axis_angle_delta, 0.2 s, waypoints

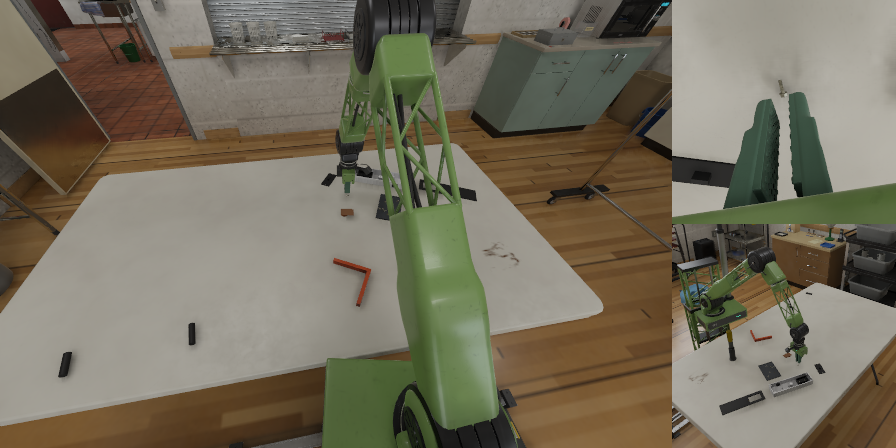R 860 178 25, 1 0 -100, -100 -6 -1, 11. Base. Head 2 48. Camera 19 197 746, 67 2 -74, 3 -100 0

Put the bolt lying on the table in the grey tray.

position: -0.1 0.0 -1.5; rotation: 0.61 0.45 0.65 0.2
base: 0.0 0.0 0.0
